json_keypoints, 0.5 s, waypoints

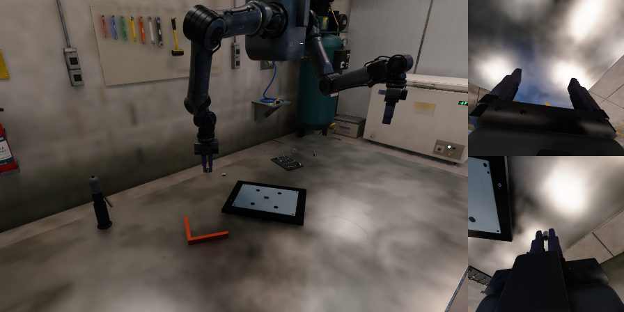R -88 -461 107, 1 0 -100, -82 -57 0, 13. L 505 -20 296, 0 1 -100, 1 100 1, 94. Base. Camera 541 -1264 608, -48 78 -40, 85 52 -1
{"right": {"points": [-88.3, -461.0, 227.4, -74.2, -451.8, 107.5, -101.2, -470.7, 107.4]}, "left": {"points": [504.9, -20.3, 416.2, 505.0, 37.4, 296.6, 504.1, -76.6, 295.9]}, "base": [0.0, 0.0, 0.000]}

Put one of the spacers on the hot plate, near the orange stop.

{"right": {"points": [15.9, -531.1, 210.8, 19.2, -521.7, 90.8, 12.7, -540.6, 90.8]}, "left": {"points": [504.9, -20.3, 416.3, 505.0, 37.4, 296.6, 504.1, -76.6, 296.0]}, "base": [0.0, -0.2, 0.000]}
